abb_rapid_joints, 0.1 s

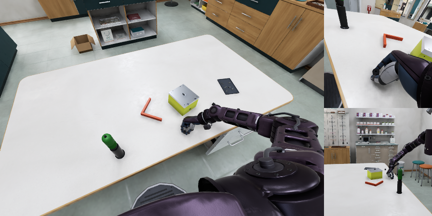R joints 28 62 -66 83 123 -36 -47, 385 -239 773, -28 37 -89, 81 59 -1, 6, tips 13 25 105, 13 50 106, 6 37 56, -8 34 50, -17 33 46. Torso joints 717. Base. Head -18 54. Camera 120 -26 1429, 56 -18 -81, -31 -95 0
MoveAbsJ [27.8,62.1,-65.6,82.9,123.1,-36.2,-47.3], vmax, fine, tool0;
g_MoveTo 5.7;
Set_thumb [12.6,25.1,104.6];
Set_index [13.1,49.8,105.8];
Set_middle [5.5,37.0,56.4];
Set_ring [-8.3,33.8,50.3];
Set_little [-17.3,32.8,45.6];
Set_torso [716.9];
Set_base [0.0,0.0,0.0];
Set_head [-18.1,53.9];

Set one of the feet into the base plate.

MoveAbsJ [34.0,66.9,-76.8,95.2,99.5,-21.1,-27.4], vmax, fine, tool0;
g_MoveTo 0.0;
Set_thumb [13.0,32.7,102.8];
Set_index [14.3,42.1,103.4];
Set_middle [5.5,36.9,55.3];
Set_ring [-8.3,34.3,49.5];
Set_little [-17.2,32.9,45.0];
